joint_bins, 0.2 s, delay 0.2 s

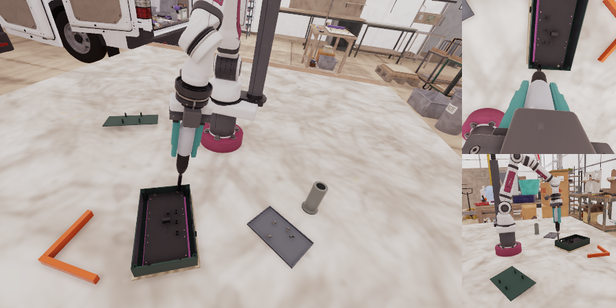R joints -4 13 117 -28 61 -31, 329 -14 940, -1 -16 -99, 45 -88 14, 34. Camera 697 155 1258, -78 -12 -62, -23 97 10

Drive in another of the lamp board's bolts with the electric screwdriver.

128 128 129 128 127 128 0
